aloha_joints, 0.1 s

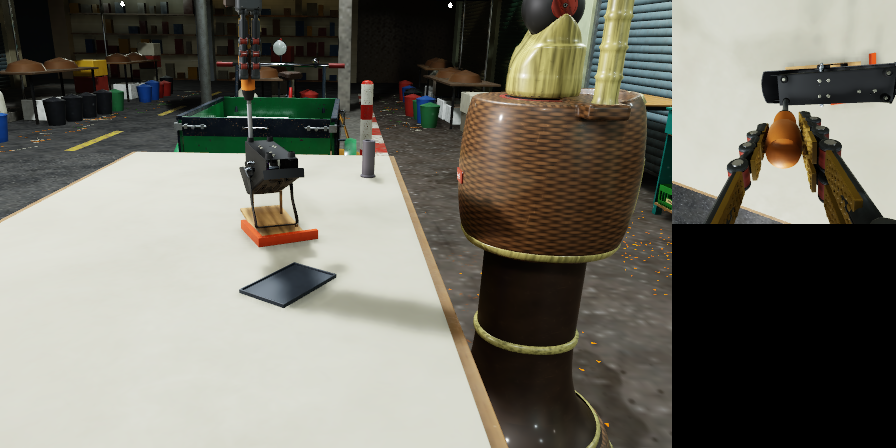R joints -5 28 12 83 -9 54 -10, 695 19 342, 5 -13 -99, -33 93 -14, 36. Torso joints 306. Base. Camera 455 1289 400, 3 -95 -31, -100 -3 1
[-0.083, 0.497, 0.218, 1.450, -0.161, 0.944, -0.167, 0.27, 0.306, 0.000, 0.000, 0.000]

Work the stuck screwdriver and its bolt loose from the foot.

[-0.089, 0.496, 0.239, 1.476, -0.182, 0.900, -0.144, 0.15, 0.305, 0.000, 0.000, 0.000]
